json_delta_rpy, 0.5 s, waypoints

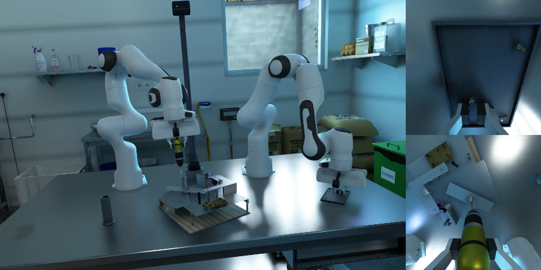R 391 -82 284, 5 4 -100, -1 -100 -4, 35. L 437 624 18, 1 -1 -100, -65 -76 0, 10. Camera 1630 -83 572, -98 9 -20, 10 99 -6

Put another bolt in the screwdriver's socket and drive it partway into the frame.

{"right": {"position": {"x": -0.2, "y": -0.2, "z": -1.5}, "rotation": {"roll": 0.0, "pitch": 0.2, "yaw": 0.0}, "grip": 0.31}, "left": {"position": {"x": 2.5, "y": 2.0, "z": -1.6}, "rotation": {"roll": 0.0, "pitch": 0.0, "yaw": -8.3}}}
